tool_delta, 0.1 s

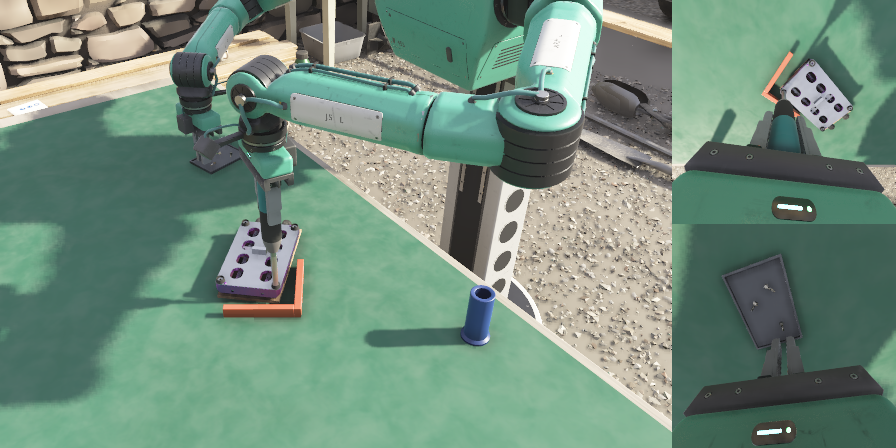R -300 733 1250, 0 100 0, 67 0 -74, 9. L -104 573 813, 0 100 1, -43 0 90, 34. Base. Camera 1527, 0 59 80, 100 0 0

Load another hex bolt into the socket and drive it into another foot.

R500500500500500500501 L500500502501500500491 B500500500
